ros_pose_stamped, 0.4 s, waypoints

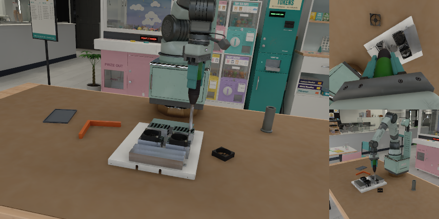R 376 94 233, 0 1 -100, 94 -34 0, 37. Camera 1210 152 428, -93 -17 -33, -20 98 7
pose: {position: {x: 0.3760, y: 0.0943, z: 0.2333}, orientation: {x: -0.819, y: -0.574, z: -0.001, w: 0.003}}
gripper: {position: 0.0368}

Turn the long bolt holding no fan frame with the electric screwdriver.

pose: {position: {x: 0.3759, y: 0.0944, z: 0.2355}, orientation: {x: -0.819, y: -0.574, z: -0.001, w: 0.002}}
gripper: {position: 0.0000}
